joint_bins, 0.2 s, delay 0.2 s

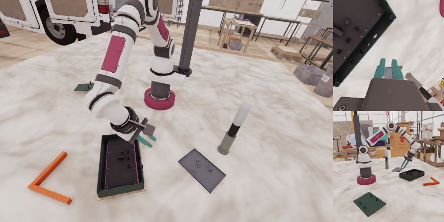R joints 3 47 88 -4 85 74, 363 63 847, -39 36 -85, -81 29 50, 14. Camera 697 155 1258, -78 -12 -62, -23 97 10

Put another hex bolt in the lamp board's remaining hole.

121 133 142 169 114 77 45
